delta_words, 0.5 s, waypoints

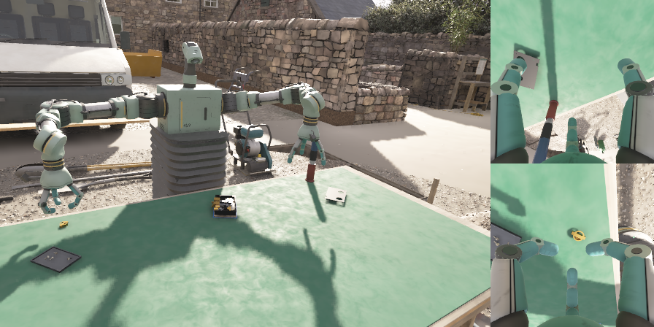R -589 573 977, 0 100 0, 30 0 95, 46, tips 0 -31 132, 27 15 133, -27 16 133. L 290 450 1314, 0 100 1, -86 0 -50, 142, tips 0 82 147, 71 -41 147, -71 -41 147. Base. Camera 650, 2 35 94, 100 -7 0

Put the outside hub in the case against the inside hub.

R left 8 down 9 away 6 ccw 57 open 1i500500500m500500500 L tipaway 0 B500500500
